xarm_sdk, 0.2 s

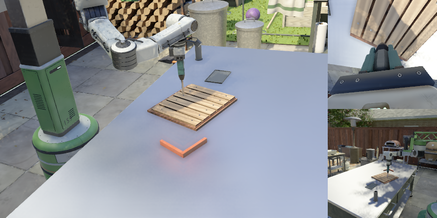R 690 101 913, 0 0 -100, 39 -92 0, 31. Base. Camera 1344 -1214 1559, -44 75 -50, 89 45 -10
arm.set_servo_cartesian([690.2, 101.1, 912.8, -179.9, -0.3, 22.9])
arm.set_gripper_position(277)
base.move(0.0, 0.0, 0.0)

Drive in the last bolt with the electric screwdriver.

arm.set_servo_cartesian([689.5, 101.1, 908.8, -179.9, -0.1, 23.0])
arm.set_gripper_position(0)
base.move(0.0, -0.2, 0.0)
